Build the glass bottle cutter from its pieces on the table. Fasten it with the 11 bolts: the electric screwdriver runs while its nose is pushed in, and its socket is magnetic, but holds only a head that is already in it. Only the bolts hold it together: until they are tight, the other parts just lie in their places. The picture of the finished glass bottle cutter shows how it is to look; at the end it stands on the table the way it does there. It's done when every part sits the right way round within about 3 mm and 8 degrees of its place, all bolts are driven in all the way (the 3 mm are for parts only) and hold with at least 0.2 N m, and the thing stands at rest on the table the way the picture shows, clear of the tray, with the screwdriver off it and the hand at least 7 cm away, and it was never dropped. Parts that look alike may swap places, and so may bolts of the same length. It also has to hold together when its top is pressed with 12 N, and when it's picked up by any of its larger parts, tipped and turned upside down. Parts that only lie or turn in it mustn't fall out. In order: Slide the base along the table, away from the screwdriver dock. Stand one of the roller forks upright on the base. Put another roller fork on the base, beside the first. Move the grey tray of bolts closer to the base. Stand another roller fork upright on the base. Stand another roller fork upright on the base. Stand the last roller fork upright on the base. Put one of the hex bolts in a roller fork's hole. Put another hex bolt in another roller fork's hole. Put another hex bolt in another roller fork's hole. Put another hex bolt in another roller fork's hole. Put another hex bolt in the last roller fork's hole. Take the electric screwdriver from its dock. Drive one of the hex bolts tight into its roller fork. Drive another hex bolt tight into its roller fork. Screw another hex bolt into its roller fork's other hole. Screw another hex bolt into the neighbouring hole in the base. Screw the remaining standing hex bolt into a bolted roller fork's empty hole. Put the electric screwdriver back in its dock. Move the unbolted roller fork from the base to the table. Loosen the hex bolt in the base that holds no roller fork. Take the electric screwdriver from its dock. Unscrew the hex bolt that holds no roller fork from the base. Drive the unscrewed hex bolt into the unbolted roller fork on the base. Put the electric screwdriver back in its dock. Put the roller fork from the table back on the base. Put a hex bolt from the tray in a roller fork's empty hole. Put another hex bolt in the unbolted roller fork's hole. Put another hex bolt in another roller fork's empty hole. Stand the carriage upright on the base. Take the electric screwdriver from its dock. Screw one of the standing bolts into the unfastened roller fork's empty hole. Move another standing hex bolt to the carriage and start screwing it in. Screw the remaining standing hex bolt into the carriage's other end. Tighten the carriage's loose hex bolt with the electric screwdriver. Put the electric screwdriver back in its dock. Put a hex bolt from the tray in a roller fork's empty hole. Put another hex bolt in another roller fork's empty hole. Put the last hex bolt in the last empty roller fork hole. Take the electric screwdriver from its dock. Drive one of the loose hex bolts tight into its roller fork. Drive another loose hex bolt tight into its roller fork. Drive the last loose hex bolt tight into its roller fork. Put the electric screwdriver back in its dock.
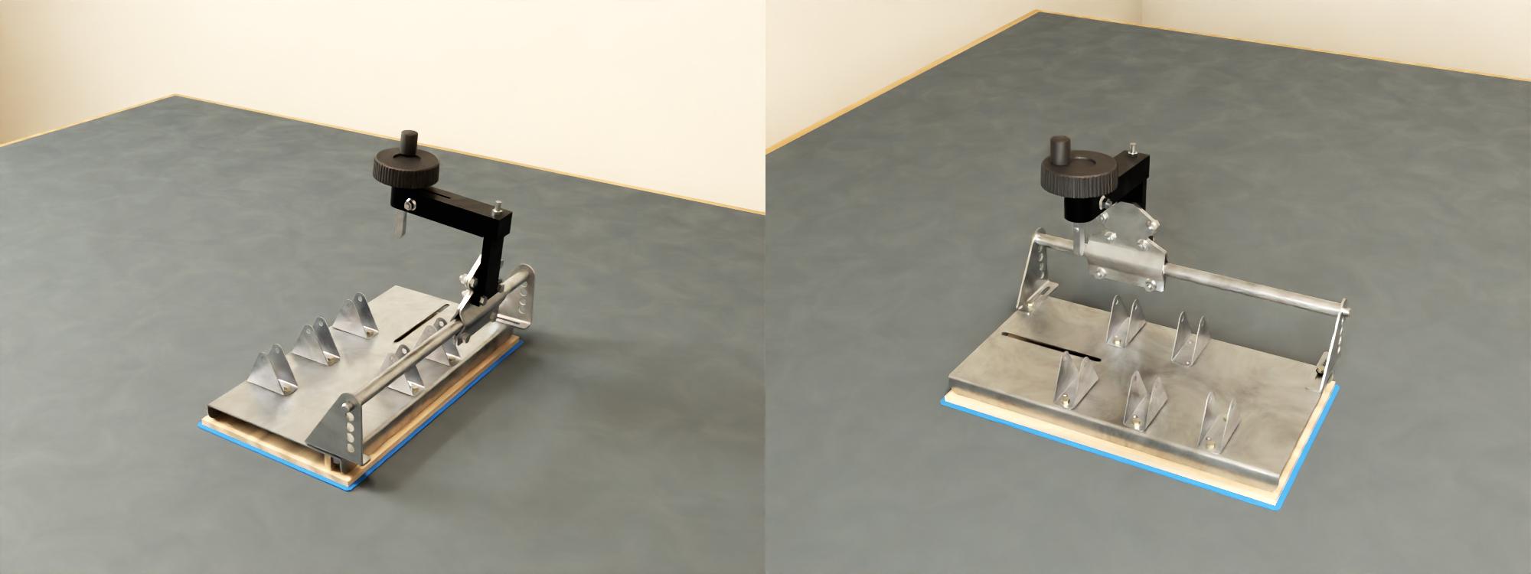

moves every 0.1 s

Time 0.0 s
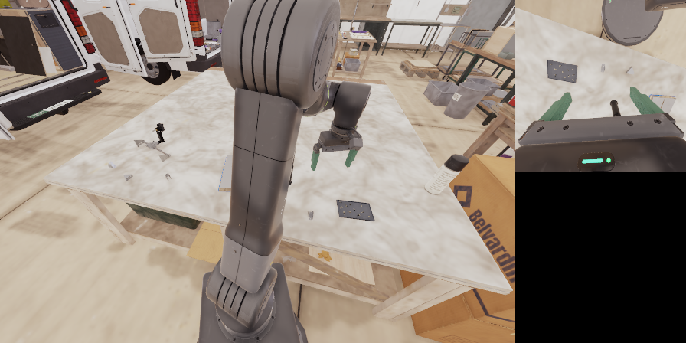C543 R561611374500600500401500488110e505513312

R499499499
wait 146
R498499501
R497497503500499500490
R491496508500496500500
R484496514500492500500
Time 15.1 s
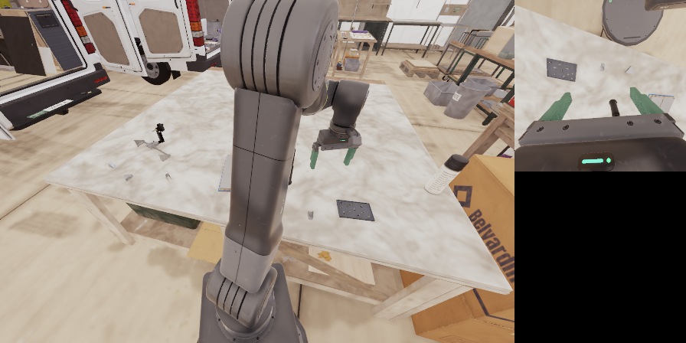C543 R559610376500600500401500485102e504513312

R475498522500489500500
R467499529500486500500
R464503533500484500500
R465507534500483500500
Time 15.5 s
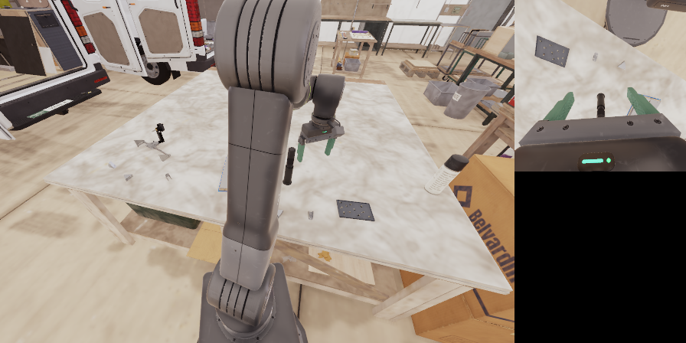C543 R547610388501600499406500466100e502514317

R467512533501483500500
R468515531501483500500
R468520530501483501500
R468524530500483501500
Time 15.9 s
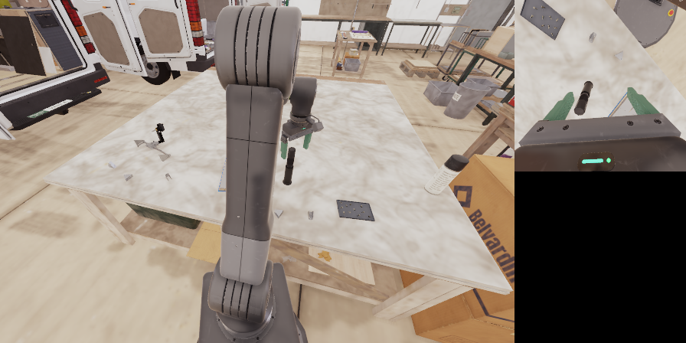C543 R535616400501600500416501446100e499517326

R468526531500483500500
R469525531501483500500
R470525529501483500500
R471525528501483500500
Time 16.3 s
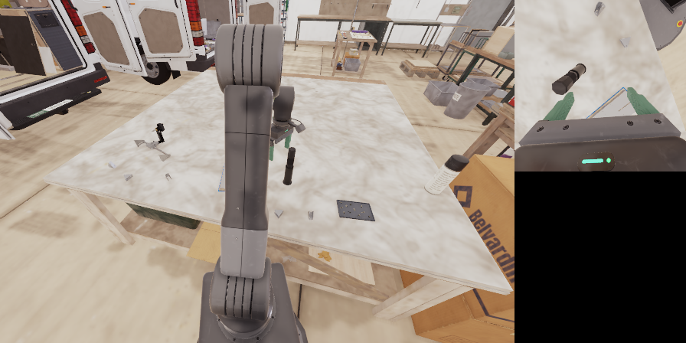C543 R521628415501600500435500424100e496523339

R471527528501483500500
R472530528500483501500
R473533527500483501500
R474536525501483500500
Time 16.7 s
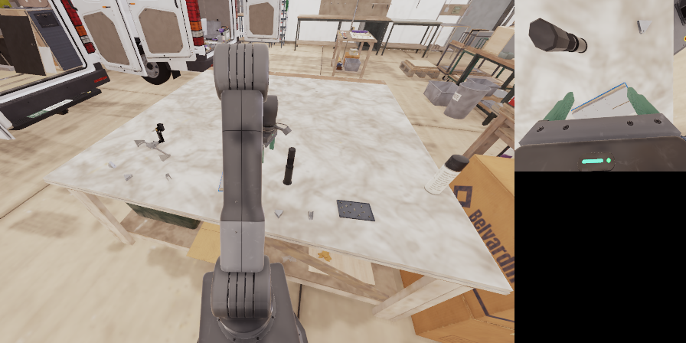C543 R509641428500600499456500410100e491532353

R474537523501483500500
R474536523501482500500
R476535522501483500500
R477535520500484500500
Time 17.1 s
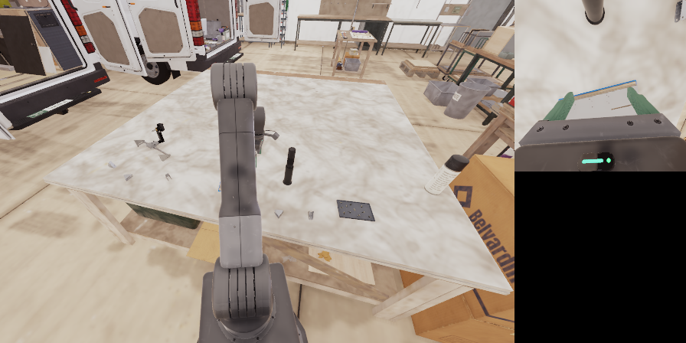C543 R499655437501600500478500403100e486543365

R480533516500487501500
R485528512501491501500
R492519507501495500500
R497511503
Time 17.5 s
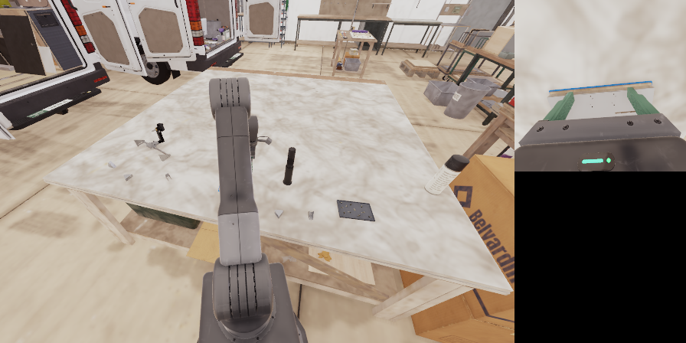C543 R492669444500600500495500400100e482552372

R500504501
hold
hold
R500500499
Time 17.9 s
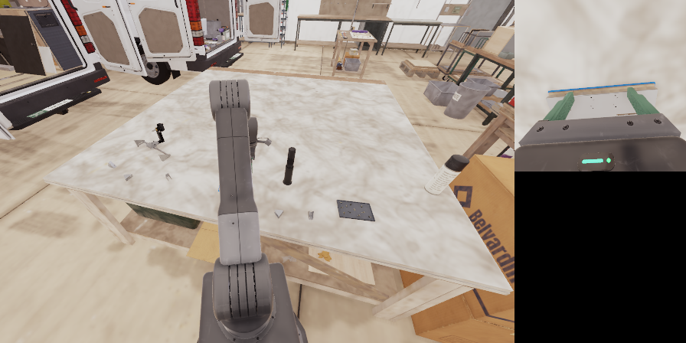C543 R492671444500600500495500400100e482553373

hold
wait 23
R500500499
R500502499
R500506499
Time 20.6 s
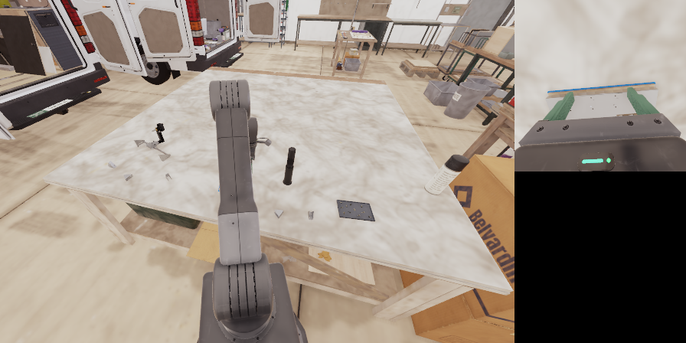C543 R492671444500600500495500400100e482553373

R500512500
R500516501
R500517500
R499515499
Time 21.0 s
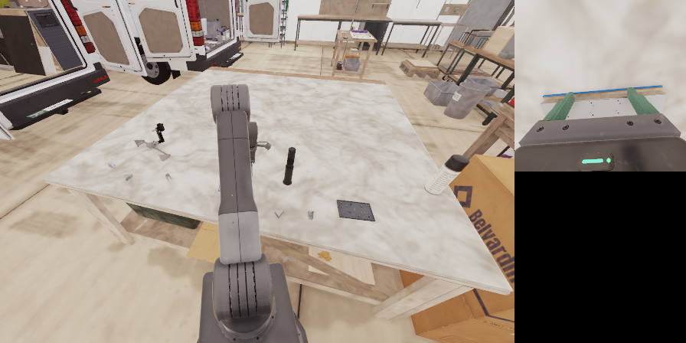C543 R492678445500600500495500400100e482557376

R497512498500499500500
R494508499
R490504499
R486501499
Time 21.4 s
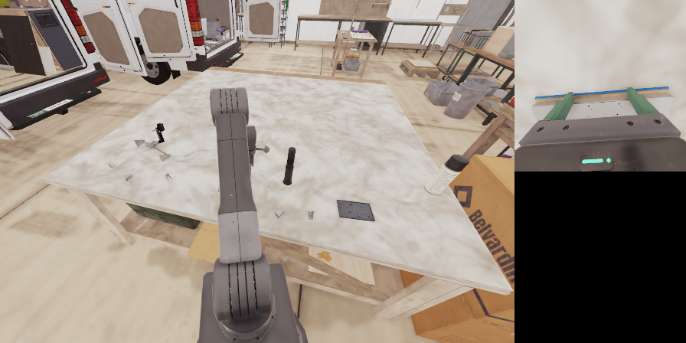C543 R490682444501600500496500400100e481559377

R480501499
R473501500
R468500500
R467500498
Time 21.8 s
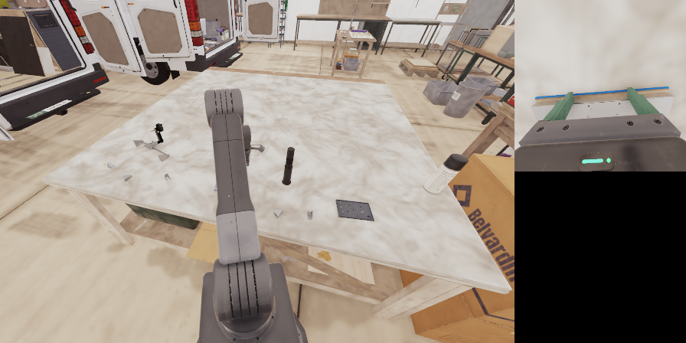C543 R484680444502600500497500400100e477558376

R466500497
R466499496
R467499496500500503500
R468499495
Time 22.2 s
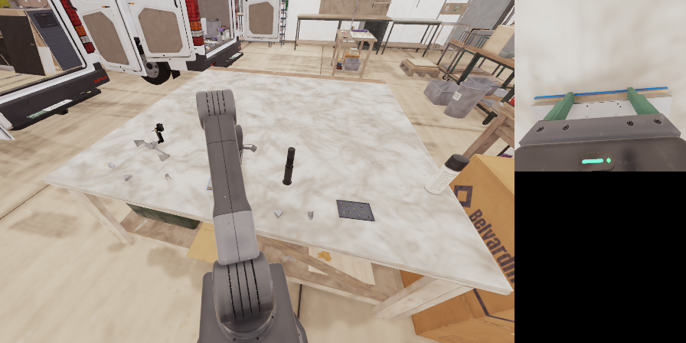C543 R470680446502600500497501400100e467559377

R470500496
R471500496
R477500496
R482498495
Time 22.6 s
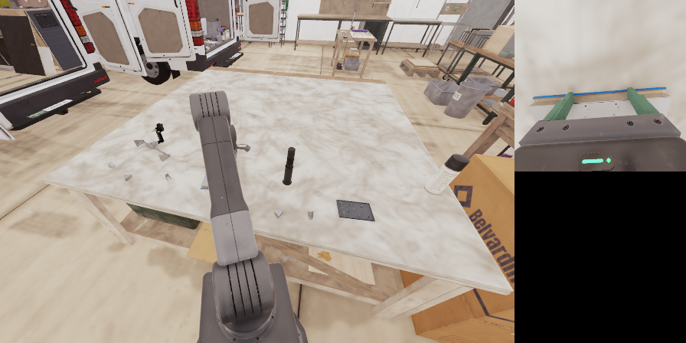C543 R463680447502600501497501400100e464560376

R490492494
R494484495
R496474497
R499472499
